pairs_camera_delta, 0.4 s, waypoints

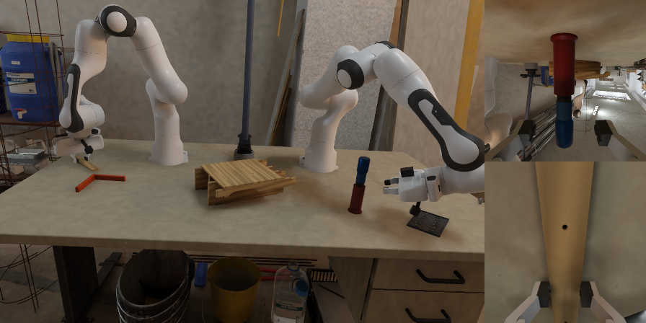R -721 -11 1410, -5 94 33, -67 22 -71, 31. L 478 81 1032, -86 14 49, -44 28 -85, 64. Camera 515, 5 -94 -33

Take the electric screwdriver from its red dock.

R: position x=+31 y=-26 z=-47 rotation rx=-0.1 ry=+0.8 rz=+0.3 grip=-31 | L: position x=-39 y=-9 z=+18 rotation rx=+0.0 ry=+0.5 rz=+0.2
